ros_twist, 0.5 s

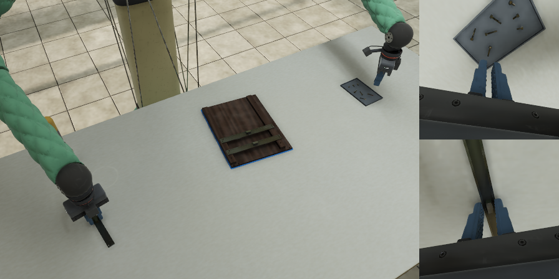R 824 -545 18, 0 -1 -100, -16 99 -1, 19. L 809 626 78, 0 0 -100, -63 78 0, 10. Base. Camera 1433 -460 966, -58 30 -76, 47 88 -1

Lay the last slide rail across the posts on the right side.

right_twist: {linear: {x: 0.001, y: 0.001, z: -0.002}, angular: {x: 0.00, y: 0.00, z: 0.00}}
right_gripper: {position: 0.000}
left_twist: {linear: {x: 0.000, y: 0.000, z: 0.000}, angular: {x: 0.00, y: 0.00, z: 0.00}}
left_gripper: {position: 0.010}
cmd_vel: {linear: {x: 0.000, y: 0.000}, angular: {z: 0.000}}
